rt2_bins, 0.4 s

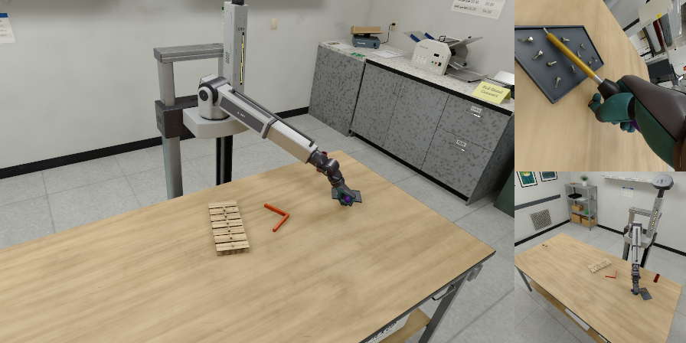R 723 363 762, 20 -21 -96, 50 86 -8, 0, tips 36 64 102, 19 31 74, 5 29 74, -9 26 68, -20 28 68. Base. Camera 1591 -749 1815, -69 47 -55, 52 85 6

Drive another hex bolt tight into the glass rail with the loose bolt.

0 128 128 128 128 127 128 255 128 128 128 128 128 128 128 128 128 128 128 128 128 128 128 128 128 128
